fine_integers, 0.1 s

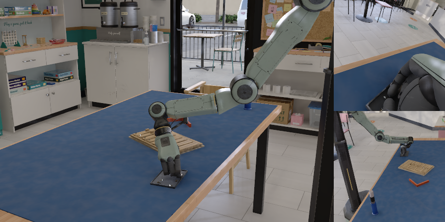R 555 12 0, -24 3 -97, 10 99 0, 0, tips 22 44 128, 24 70 130, 8 53 89, -13 48 79. Base. Camera 757 1294 637, -12 -95 -28, -99 12 -1
55510,1151,23,-1502,-28936,-198,0,2241,4350,12832,2429,6968,13031,837,5261,8940,-1323,4848,7945,0,0,0

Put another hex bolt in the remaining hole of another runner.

55429,1201,113,-1502,-28931,-200,0,2237,4258,12893,2390,6967,13026,837,5264,8953,-1323,4847,7955,-1,1,0
